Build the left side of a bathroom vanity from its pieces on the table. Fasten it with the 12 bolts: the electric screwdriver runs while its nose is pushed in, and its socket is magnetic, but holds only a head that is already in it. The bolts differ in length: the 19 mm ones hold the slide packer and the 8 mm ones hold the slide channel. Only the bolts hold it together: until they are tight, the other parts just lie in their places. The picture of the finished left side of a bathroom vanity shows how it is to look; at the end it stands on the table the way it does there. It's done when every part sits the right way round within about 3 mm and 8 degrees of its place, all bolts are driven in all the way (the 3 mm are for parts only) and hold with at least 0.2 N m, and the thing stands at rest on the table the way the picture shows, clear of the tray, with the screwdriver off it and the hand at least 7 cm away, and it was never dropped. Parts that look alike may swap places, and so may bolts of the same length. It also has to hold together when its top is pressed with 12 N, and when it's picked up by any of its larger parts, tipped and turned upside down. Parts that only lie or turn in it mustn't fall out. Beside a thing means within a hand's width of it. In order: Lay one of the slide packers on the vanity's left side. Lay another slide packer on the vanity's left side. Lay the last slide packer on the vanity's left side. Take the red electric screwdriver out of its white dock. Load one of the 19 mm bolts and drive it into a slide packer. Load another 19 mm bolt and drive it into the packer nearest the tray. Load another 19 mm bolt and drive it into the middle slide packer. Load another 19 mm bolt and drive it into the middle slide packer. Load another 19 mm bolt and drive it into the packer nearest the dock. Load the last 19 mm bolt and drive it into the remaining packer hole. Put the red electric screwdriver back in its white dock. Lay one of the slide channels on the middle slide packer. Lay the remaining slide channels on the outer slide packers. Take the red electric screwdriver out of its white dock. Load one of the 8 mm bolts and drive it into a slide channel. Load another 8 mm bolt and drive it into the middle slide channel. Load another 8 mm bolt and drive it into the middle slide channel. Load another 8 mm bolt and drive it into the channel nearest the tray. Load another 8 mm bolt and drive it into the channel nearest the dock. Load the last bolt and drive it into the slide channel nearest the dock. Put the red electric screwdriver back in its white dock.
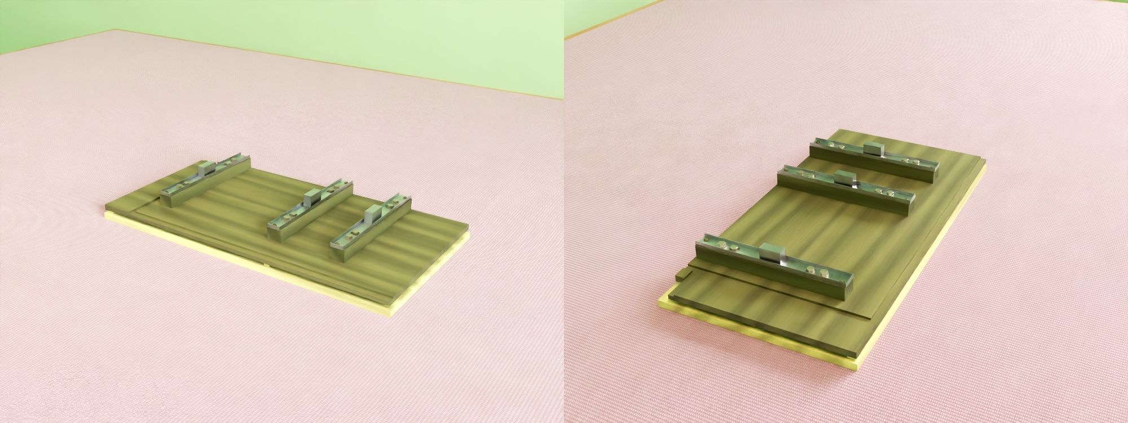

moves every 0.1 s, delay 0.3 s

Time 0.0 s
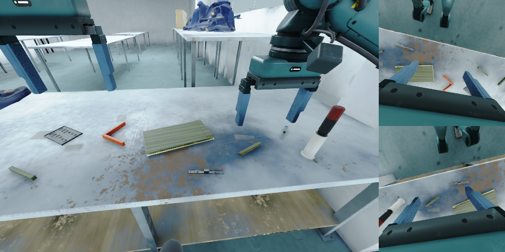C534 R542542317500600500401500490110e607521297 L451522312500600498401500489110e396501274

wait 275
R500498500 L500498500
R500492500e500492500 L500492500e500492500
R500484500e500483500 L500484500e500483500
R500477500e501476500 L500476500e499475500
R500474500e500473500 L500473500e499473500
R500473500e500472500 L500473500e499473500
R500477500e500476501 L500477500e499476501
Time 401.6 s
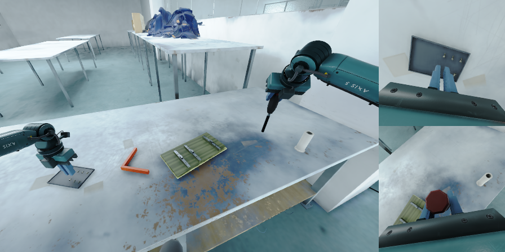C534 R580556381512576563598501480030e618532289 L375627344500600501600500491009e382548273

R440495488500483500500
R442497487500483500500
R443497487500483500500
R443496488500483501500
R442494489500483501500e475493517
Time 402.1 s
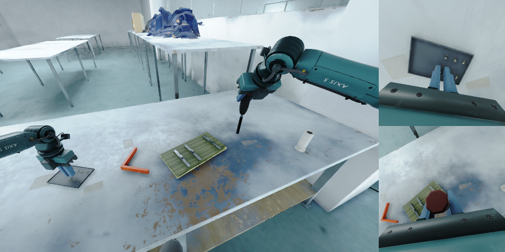C534 R548554375492576564599500512030e611529296 L374628345500600501600500490009e382548274

R441495488500483500500
R441496488500483500500 L500500500
R441496487500483500500
R443496488500483500500
R447496488500484500500
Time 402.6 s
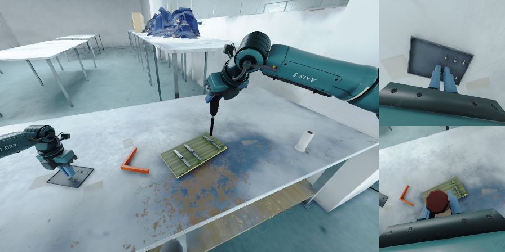C534 R518552368473576559591500541030e599526305 L374628344500600501600500490009e382548274

R451498489500486500500
R457500490500489500500e472497509
R465502492500492500500
R474503494
R482504496
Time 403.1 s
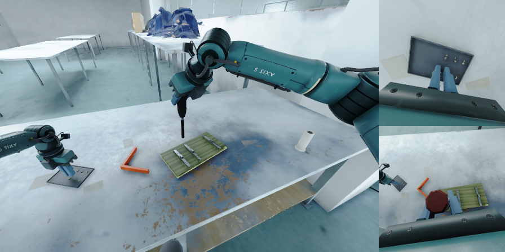C534 R489550362458577548576500565030e581526313 L374628345500600501600500491009e382548274

R488502497
R493500498500500501500
R497500499
R499499499
hold
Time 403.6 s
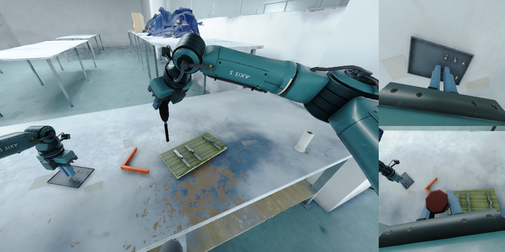C534 R476553359455577545571500571030e572526315 L374628345500600501600500491009e382548274

hold
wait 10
L500502499
L501505499
L501506498
R500500500 L501505499
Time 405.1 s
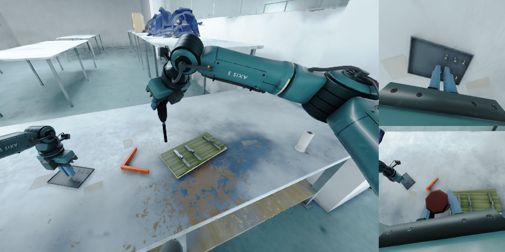C534 R475553359454577545571501571030e571526315 L374628345500600501600500491009e382548274

L500504499
L500504500
L501503500
hold
hold
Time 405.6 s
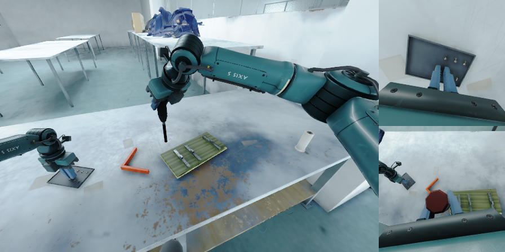C534 R475553359454577545571501571030e571526315 L374631344500600501600500491009e383549274

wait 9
L499501500
L499502500500500500491
hold
hold
R500499500
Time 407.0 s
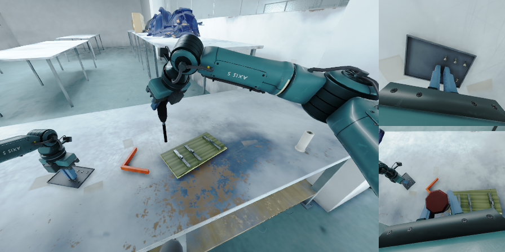C534 R475553359454577545571501571030e571526315 L375632344500600501600500491009e383549274

hold
hold
hold
hold
hold
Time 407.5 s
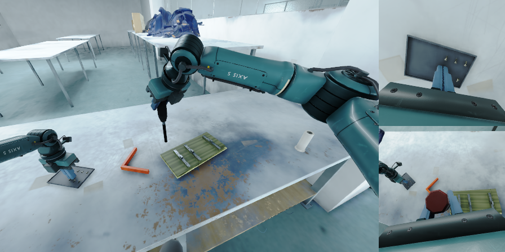C534 R475553359454577545571501571030e571526315 L374632344500600501600500491002e383550274

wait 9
L500497500
L500488500
L505476500500498497500
L515466501499493493500
L530466503498486486500
L544471503497480481500
L553477503495477477500
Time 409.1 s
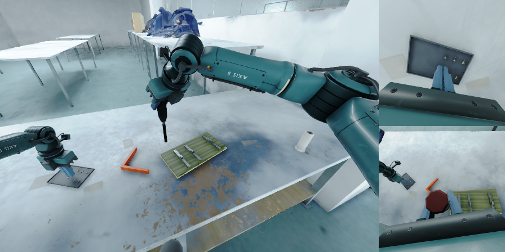C534 R475553359454577545571501571030e571526315 L375627344502600501600499492002e382547273

L555480504493476476500
L555482505491477475500
L555482507490478475500
L554484507487479475500
L553486506484480476500
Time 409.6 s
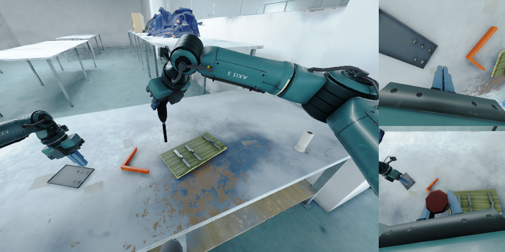C534 R475553359454577545571501571030e571526315 L397613346534594501591467527002e381545272

L553488505482482476500e509510510
Re500498499 L554488504482483476500
L555488505480484476500
L555489505478486477500
L554492506477488477500
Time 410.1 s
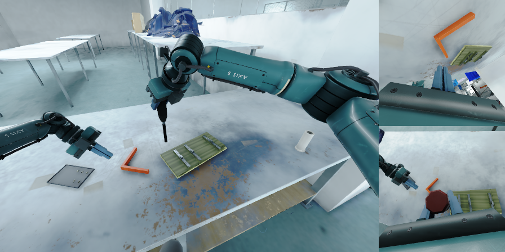C534 R475552359454577545571501571030e571526315 L425604349571570500553447566002e385549276

L554494506476489476500
L552496506476490477500
L550496505476492478500
L544496504479495480500
L537495503482496484500
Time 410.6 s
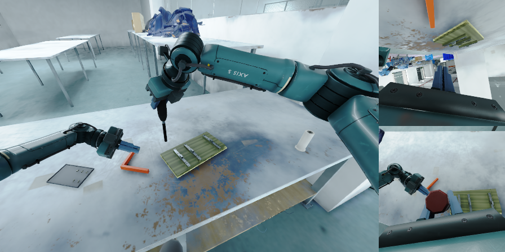C534 R475552359454577545571501571030e571525315 L454599352594534499514466593002e392559282

L529493503487497489500
L521490501493498494500
L513491500
L507493500
L503496500
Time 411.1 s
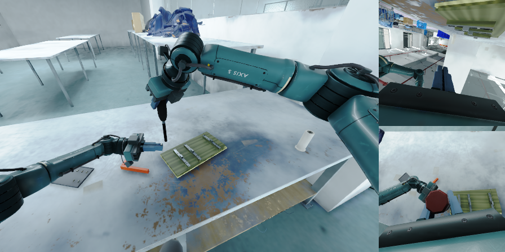C534 R475552359454577545571501571030e571525315 L475596355600503502498499600002e402569286

hold
hold
hold
hold
hold
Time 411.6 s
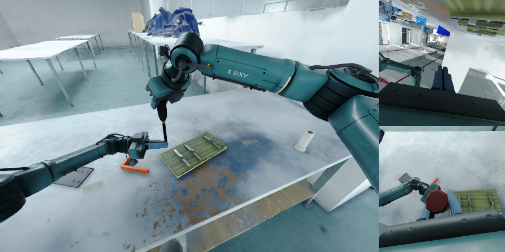C534 R475552359454577545571501571030e571525315 L479593355600501503497501600002e402569286

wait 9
L500500500500500500509
L501498499
L501496499
L500494499
L500495500
L500494500
L500493500
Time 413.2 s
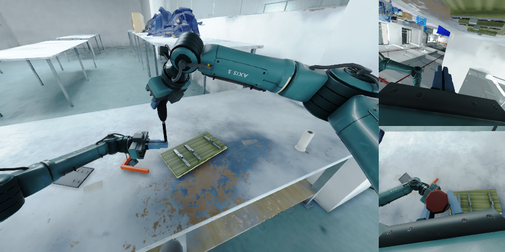C534 R475552359454577545571501571030e571525315 L480593355600501503497501600003e402569286

L499495500500500499509
L498499500
L498500500
L497500499
hold
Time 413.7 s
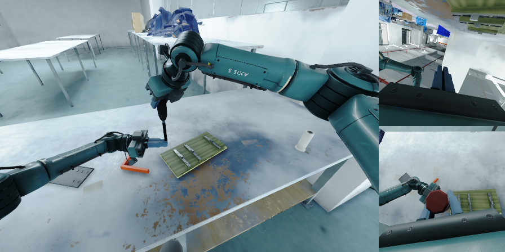C534 R475551359454577545571501571030e571524315 L479591354600502503497501600003e401568286

L498499500
L500498500
L501495501
L501493500
L501492500
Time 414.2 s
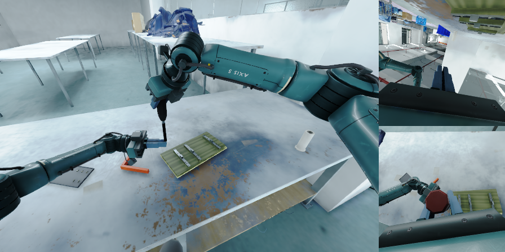C534 R475552359454576545571501571030e571525315 L478591354600501503497501600003e400568285

hold
hold
L500499500
L500501501
hold
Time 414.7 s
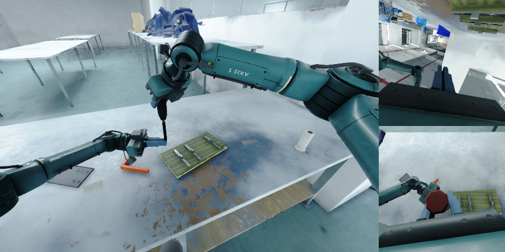C534 R475551359454576545571501571030e571524315 L479589354600502502498501600003e400567285

R500503499500500499500 L500501500
hold
hold
hold
hold
